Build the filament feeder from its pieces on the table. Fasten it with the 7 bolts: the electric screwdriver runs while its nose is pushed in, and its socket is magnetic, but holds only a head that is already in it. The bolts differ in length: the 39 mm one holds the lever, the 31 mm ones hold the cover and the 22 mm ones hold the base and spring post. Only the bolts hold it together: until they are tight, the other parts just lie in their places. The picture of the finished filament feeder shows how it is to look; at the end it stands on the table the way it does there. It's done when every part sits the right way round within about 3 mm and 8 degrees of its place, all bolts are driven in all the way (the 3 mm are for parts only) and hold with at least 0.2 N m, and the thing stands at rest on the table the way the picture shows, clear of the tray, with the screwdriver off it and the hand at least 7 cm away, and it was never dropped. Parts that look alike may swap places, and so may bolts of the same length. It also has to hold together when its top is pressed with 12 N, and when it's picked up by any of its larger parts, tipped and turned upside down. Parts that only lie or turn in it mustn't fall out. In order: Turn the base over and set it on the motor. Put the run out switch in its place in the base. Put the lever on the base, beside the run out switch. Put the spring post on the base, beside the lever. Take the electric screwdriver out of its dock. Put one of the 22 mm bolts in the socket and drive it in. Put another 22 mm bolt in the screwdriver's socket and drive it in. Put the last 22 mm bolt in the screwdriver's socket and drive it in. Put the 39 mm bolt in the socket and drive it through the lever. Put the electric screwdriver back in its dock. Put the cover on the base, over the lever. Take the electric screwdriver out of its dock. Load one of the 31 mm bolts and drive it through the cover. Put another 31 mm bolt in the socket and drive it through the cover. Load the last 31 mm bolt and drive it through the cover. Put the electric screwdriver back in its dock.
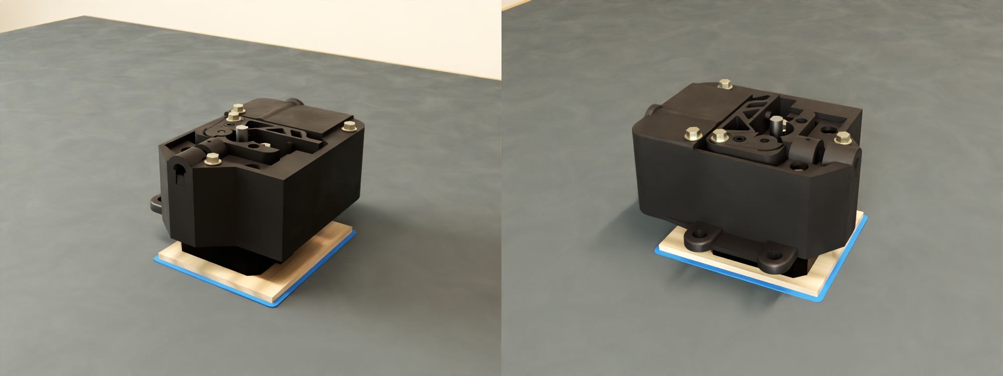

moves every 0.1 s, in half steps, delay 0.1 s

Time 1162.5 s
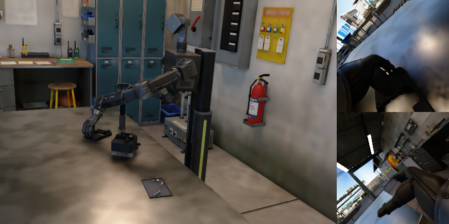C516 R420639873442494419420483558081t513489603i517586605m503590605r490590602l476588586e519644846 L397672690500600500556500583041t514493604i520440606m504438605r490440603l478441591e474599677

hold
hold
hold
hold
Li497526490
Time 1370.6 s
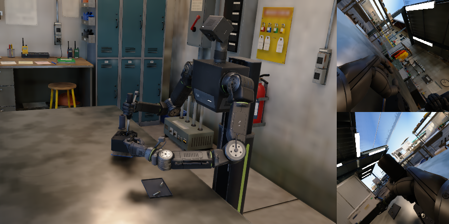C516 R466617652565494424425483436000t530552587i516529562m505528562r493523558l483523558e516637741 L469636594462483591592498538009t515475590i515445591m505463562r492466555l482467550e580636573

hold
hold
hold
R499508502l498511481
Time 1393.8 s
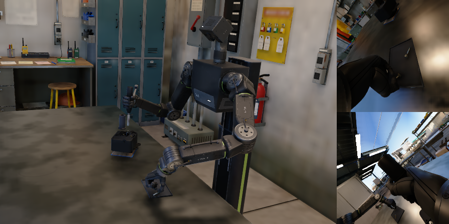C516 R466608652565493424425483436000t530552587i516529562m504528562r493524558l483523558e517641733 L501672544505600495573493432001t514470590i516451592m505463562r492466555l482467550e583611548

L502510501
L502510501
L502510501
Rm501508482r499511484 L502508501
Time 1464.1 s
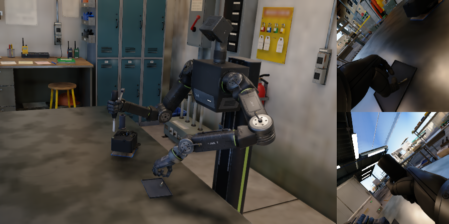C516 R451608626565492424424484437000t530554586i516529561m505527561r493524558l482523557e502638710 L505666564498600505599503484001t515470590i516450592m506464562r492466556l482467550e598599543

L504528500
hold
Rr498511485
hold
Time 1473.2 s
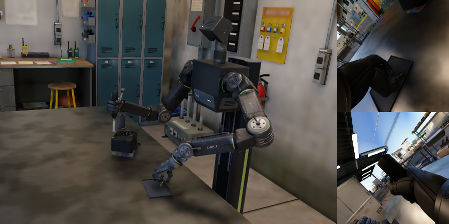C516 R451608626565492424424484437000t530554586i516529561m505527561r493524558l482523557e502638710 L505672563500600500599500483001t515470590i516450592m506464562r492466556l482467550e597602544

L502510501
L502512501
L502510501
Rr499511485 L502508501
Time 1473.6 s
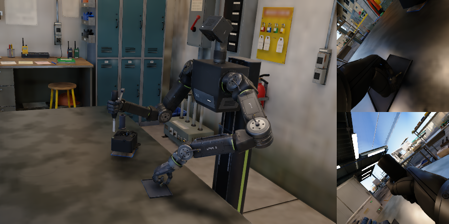C516 R451608626565492424424484437000t530554586i516529561m505527561r493524558l482523557e502638710 L505674563500600500599500484001t515470590i516450592m506464562r492466556l482467550e596603545

L501506503
L501504503
L501502503
L502502501
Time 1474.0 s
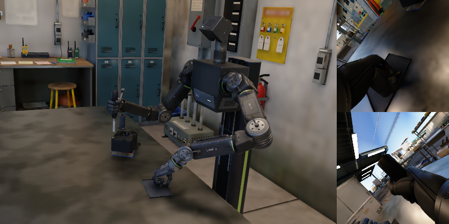C516 R451608626565492424424484437000t530554586i516529561m505527561r493524558l482523557e502638710 L505676563500600500599500484001t515470590i516450592m506464562r492466556l482467550e596603545

hold
L504502502
L502498501i499500500
hold
hold
Lt500501501
Lt499501501
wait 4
Lt501500500i500501500
L503500504t501496498i501504498m500500499r500500499
Lt501492496i501508496m500500497r500500497l500500498
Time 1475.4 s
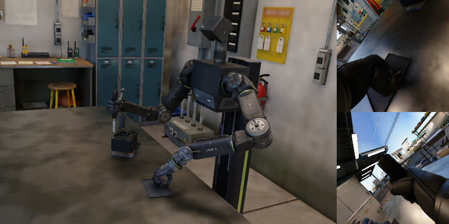C516 R451608626565492424424484437000t530554586i516529561m505527561r493524558l482523557e502638710 L505676562500600500599500484000t514470590i515451592m506464562r492466556l482467550e596603545

Lt502487493i503511493
Lt502486492i503513492m500500497
Rm500509486 Lm500500497r500500498l501500498
Lt502487493r500500498
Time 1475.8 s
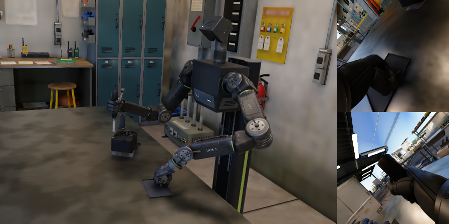C516 R451608626565492424424484437000t530554586i516529561m505527561r493524558l482523557e502638710 L505676563500600500599500484000t515466589i516455590m506464559r492466553l482467548e596603545

L502500501i503513492m500500497r500500498l501500498
Lr500500498l500500498
Lt502487492m500500497r500500498
Lr500500498l500500498
Lm500499498
Rr498511484 Lr499499498l500499499
hold
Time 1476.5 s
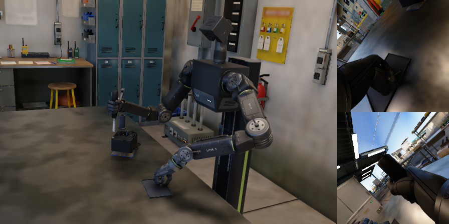C516 R451608626565492424424484437000t530554586i516529561m505527561r493524558l482523557e502638710 L505676563500600500599500484000t515466589i516455590m506464554r492466549l483467544e596603545

Lm500499499
Lr500499499l500499499
hold
Lr500499499
Rr499511484 Lr500499500e505518509
Rl499512481 Li503513491
hold
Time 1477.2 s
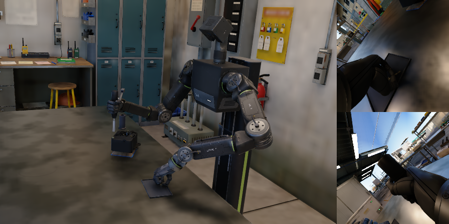C516 R451608626565492424424484437000t530554586i516529561m505527561r493524558l482523557e502638710 L505676563500600500599500484000t515466589i516455590m506462552r492464547l482465543e596604545

hold
Ri502509482
hold
hold
hold
Rm499509485
hold
hold
Rm500509485
hold
hold
hold
hold
Ri501509482
hold
hold
hold
hold
hold
Rr499511484
Rl498511481
hold
hold
hold
hold
hold
hold
hold
Rl499512481
hold
Ri502509483 Lt502487493
Rm500509485
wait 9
Rl499512480
L501494503
L498478504500498500500
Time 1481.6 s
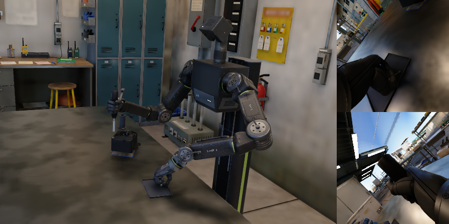C516 R451608626565492424424484437000t530554586i516529561m505527561r493524558l482523557e502638710 L506676563500600500599500484000t515466589i516455590m506462552r492464547l482465543e597605546

L494466508502494496500
L487468518504484491500
L481480531510476485500
L474490539512468479500
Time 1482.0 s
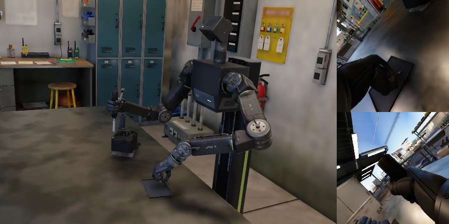C516 R451608626565492424424484437000t530554586i516529561m505527561r493524558l483523557e502638710 L505672564502600501599498487000t515466589i516455591m506462552r492464547l482465543e596605545

L468494542515464478500i503513490
L467498544515462478500
L467498544515462478500
L466498546514462476500
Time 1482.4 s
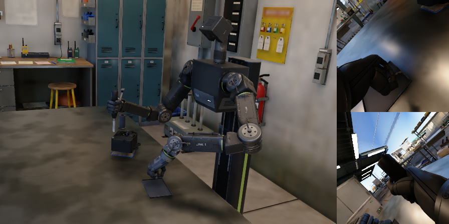C516 R451608626565492424424484437000t530554586i516529561m505527561r493524558l483523557e502638710 L499671571514598513598485509000t515466589i516455591m506462552r492464547l482465543e589610548

L467498544514462476500
L470500543513462478500
L472500540512460479500
L474500534510460480500e445508518
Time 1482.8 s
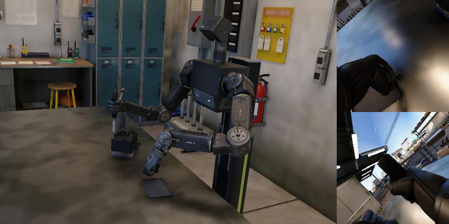C516 R451608626565492424424484437000t530554586i516529561m505527561r493524558l483523557e502638710 L494671579523594525591470528000t515466589i516455591m506462552r492464547l482465543e579616552

L478498527507458481500e446496509
L484500519503456484500e454486502
L488500510502454487500e462484501
Rr499511485 L492498503498454490500e468482498
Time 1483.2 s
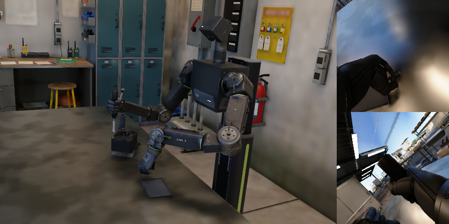C516 R451608626565492424424484437000t530554586i516529561m505527561r493524558l483523557e502638710 L490671583526590535578459548000t515466589i516455591m506462552r492464547l482465543e571616554

Rl498511481 L496498494493456492500e473480496
L500496487489456495500e479478492
L506496478484456497500e485478490
L511496472481456497500e486474489
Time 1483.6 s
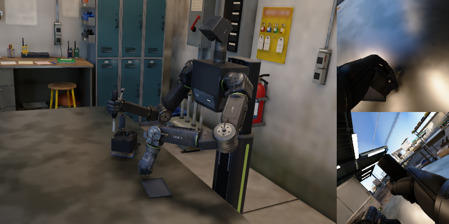C516 R451608626565492424424484437000t530554586i516529561m505527561r493524558l482523557e503638710 L489671582521590538563458565000t515466589i516455591m506462552r492464547l482465543e566613553

L513496469479458498500e482460482
L515496465478460500500e475444479
Rl499512480 L517498461477460502500e468432478
L517498460475460501500e464426482
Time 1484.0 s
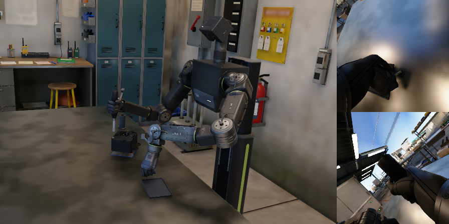C516 R451608626565492424424484437000t530554586i516529561m505527561r493524558l482523557e502638710 L490671576512594531542467585000t515466589i516455591m506462552r492464547l482465543e564607551

Ri501509482 L517498460475460501500e457426488
L516496459475460501500e451426496
L516496459475458501500e447428503
L517496457475458501500e445432509
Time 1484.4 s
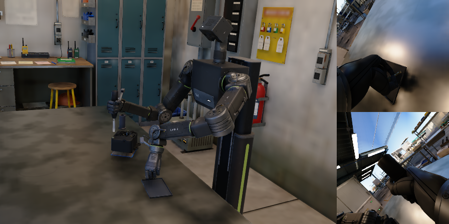C516 R451608626565492424424484437000t530554586i516529561m505527561r493524558l482523557e503638710 L493671569505598519520480596000t515466589i516455591m506462552r492464547l482465543e557595548

L517498460475460501500t503487493e444438515
L517498461477462502500e446448520
L513500469479468501500e453460524
L509508478485478499500e460480523
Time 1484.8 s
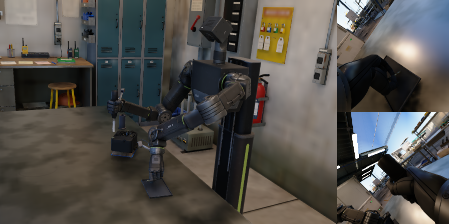C516 R450608626565492424424484437000t530554586i516529561m505527561r493524558l482523557e502639710 L495671561500600506498494600000t515466589i516455591m506462552r492464547l482465543e549584550

L505518489491486500500e469496523
Ri502509482e499498497 L504526495
L503522499e481504515
L504516502498500499500
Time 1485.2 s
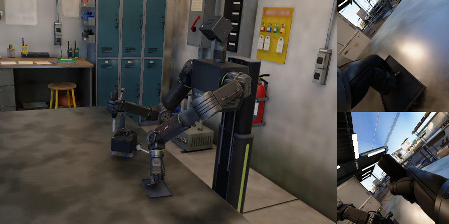C516 R450608627565492424424484437000t530554586i516529561m505527561r493524558l482523557e503638710 L496674559500600501489499599000t515466590i516455591m506462552r492464547l482465543e544581553

hold
Rr499511484
hold
hold
hold
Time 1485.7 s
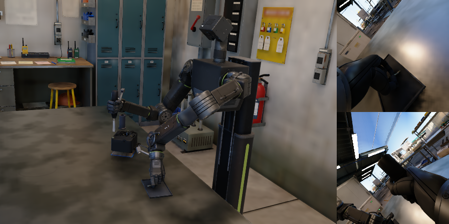C516 R451608627565492424424484437000t530554586i516529561m505527561r493524558l482523557e503637710 L496676559500600500489500599000t515466589i516455591m506462552r492464547l482465543e542581554

L502502501
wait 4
Lt501493496i501508495
Lt500499500i500501500
Lt500501500i499499500
Lt500501500i498498500
Lt500502500i499498500
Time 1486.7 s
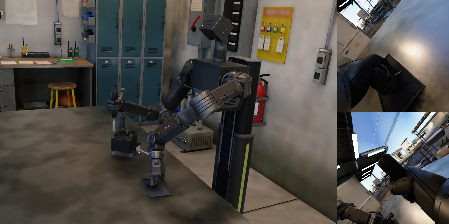C516 R451608627565492424424484437000t530554586i516529561m505527561r493524558l482523557e503637710 L496676559500600500489500599000t515466589i517454591m506462552r492464547l482465543e542581554

Lt500503500i499497500
L502500501
Rr498511484 Lt500502500
L502496501t500501500
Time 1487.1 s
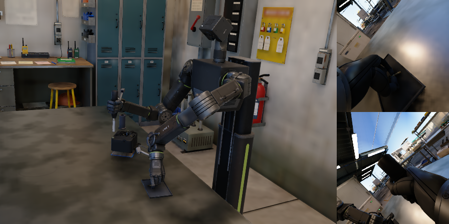C516 R451608626565492424424484437000t530554586i516529561m505527561r493524558l482523557e503638710 L496676559501600500489500599000t515470589i515451590m506462552r492464547l482465543e542582554

L502492501t500499500
L502484501t500499500m500500501r500500501l500500501
L502474501t500501501i500499501m500501505l500501502
L502472501m500502506r500502505l500501503
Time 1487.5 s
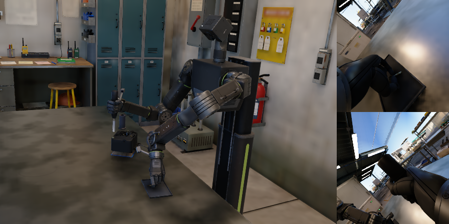C516 R451608626565492424424484437000t530554586i516529561m505527561r492524558l482523557e503638710 L496675559501600500489500599001t515469589i515451591m506462552r492464547l482465543e542581554

L503478499t500502501m500501506r500501503l500502505
L503490499m499500505l500500503
Lr500500502l500500503
Lm500500502
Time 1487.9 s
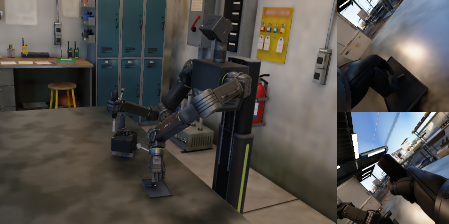C516 R451608627565492424424484437000t530554586i516529561m505527561r492524558l482523557e503638710 L496672559500600500489500599002t515471590i515450591m505464560r492465551l482467548e543579553

Rr499511484 Lm500500501
Lm500500501r500500502
Ll501500501
Lr500501502l501501501
hold
Lr500500501
hold
hold
hold
hold
hold
Ri501510483
hold
hold
Rr499511485
hold
hold
hold
Ri502509483
hold
hold
hold
Rl499512481
hold
hold
hold
hold
hold
hold
hold
Rr499511484
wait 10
Rl498511481
hold
hold
hold
hold
Ri502509482
hold
Rl499512481
hold
hold
hold
hold
hold
hold
Rm501509484
hold
hold
